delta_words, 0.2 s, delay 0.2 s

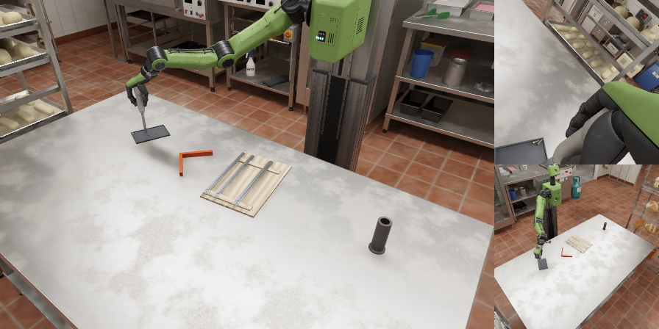R -447 696 1379, -1 100 2, -96 -2 26, 21, tips 15 21 124, 23 57 125, 6 57 125, -11 43 56. Base. Camera 845, 0 59 81, 100 0 0

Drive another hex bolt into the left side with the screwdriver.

R left 4 down 1 near 22 ccw 5 close 15t500519496i498491496m500492495r500500500
